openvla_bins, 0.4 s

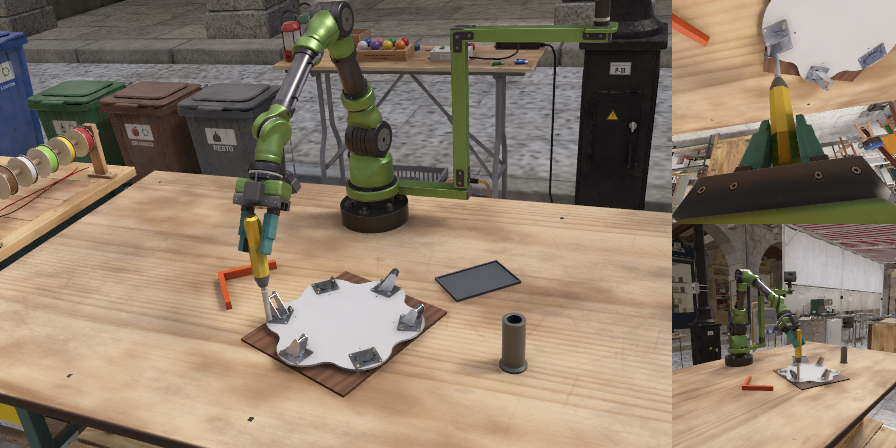R -148 42 1264, -13 99 -10, 92 9 -37, 34. Camera 783, -10 -89 -45

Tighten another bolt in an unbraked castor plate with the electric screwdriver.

128 130 128 128 128 128 1
